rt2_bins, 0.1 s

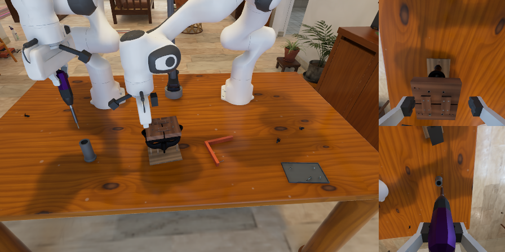R 480 -337 357, 5 1 -100, 99 -10 5, 32. L 468 -108 195, 0 0 -100, -98 -20 0, 80. Camera 1118 3 669, -78 6 -63, 7 100 1

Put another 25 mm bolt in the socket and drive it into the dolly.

0 128 128 128 128 128 128 180 129 138 132 128 128 142 0
